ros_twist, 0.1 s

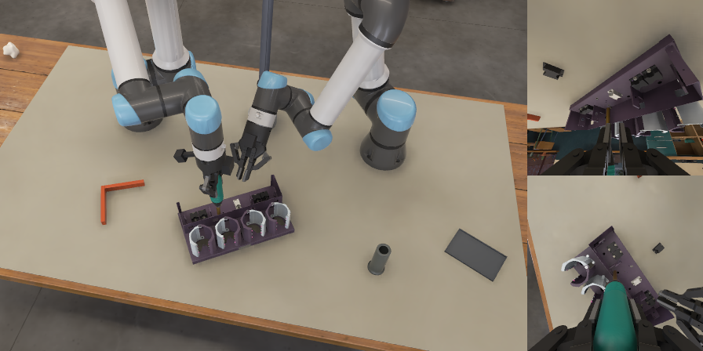R 434 -41 969, -1 2 -100, -100 8 1, 36. L 314 7 877, 69 -17 -70, 24 97 0, 10. Camera 1122 219 2011, -58 -11 -81, -19 98 0

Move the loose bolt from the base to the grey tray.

right_twist: {linear: {x: -0.007, y: 0.009, z: -0.001}, angular: {x: 0.00, y: 0.00, z: 0.00}}
right_gripper: {position: 0.026}
left_twist: {linear: {x: 0.000, y: 0.000, z: 0.000}, angular: {x: 0.00, y: 0.00, z: 0.00}}
left_gripper: {position: 0.010}
